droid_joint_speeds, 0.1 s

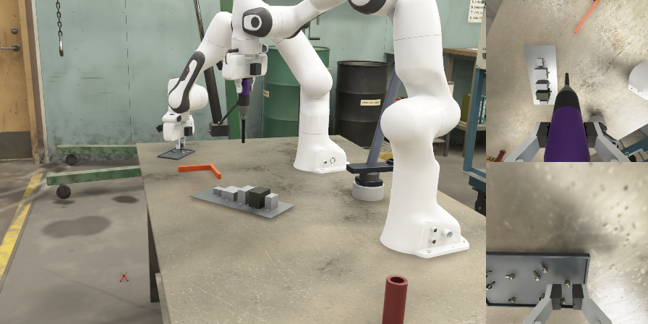R joints -18 36 -15 119 21 29 -193, 532 -679 788, -1 3 -100, -60 -80 -2, 12. L joints 61 10 -3 104 1 66 9, 383 -156 1101, 1 0 -100, -75 -66 0, 37. Camera 793 1525 1346, -23 -93 -27, -97 23 1

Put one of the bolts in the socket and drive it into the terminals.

[0.01, 0.06, -0.02, -0.06, -0.01, 0.07, 0.06, 0.85, 0.00, 0.00, 0.00, 0.00, 0.00, 0.00, 0.00, 1.00]
